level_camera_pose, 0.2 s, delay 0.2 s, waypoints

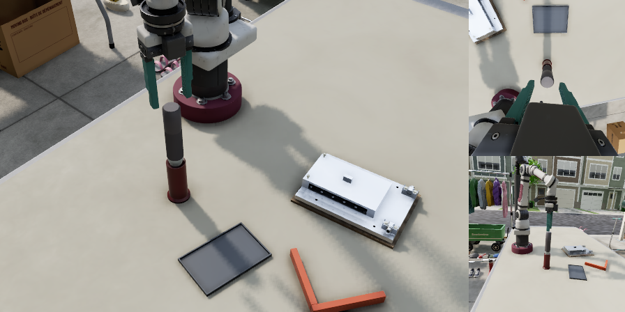R -106 562 744, 0 100 0, -86 0 -51, 52. Camera 821, 1 69 72, 100 -1 0
R474641436500600500414500449052

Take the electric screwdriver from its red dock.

R473649436
